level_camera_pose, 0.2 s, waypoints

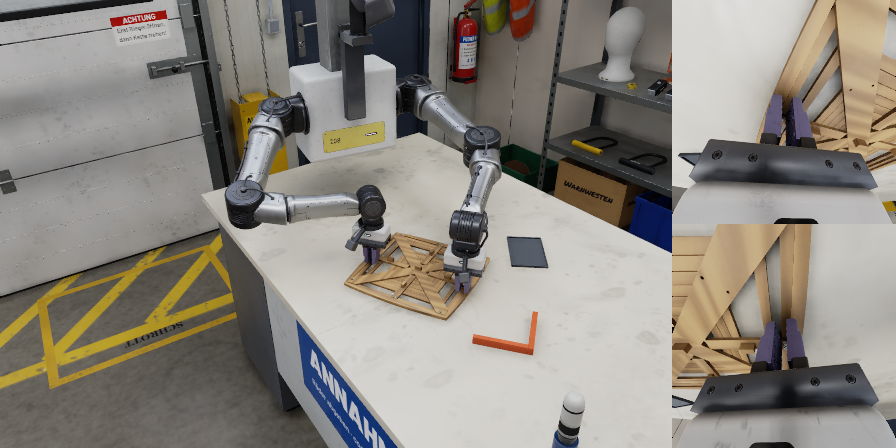R 47 870 1290, 0 100 0, -92 0 40, 11. L 271 870 1140, 0 100 0, -92 0 40, 10. Base. Camera 896, -3 51 86, 100 6 0
R512717573500600500408500540011 L568717535500600500408500540010 B500500500

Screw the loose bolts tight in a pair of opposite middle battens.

R514717572500600500400500492014 L570717535500600500400500492014
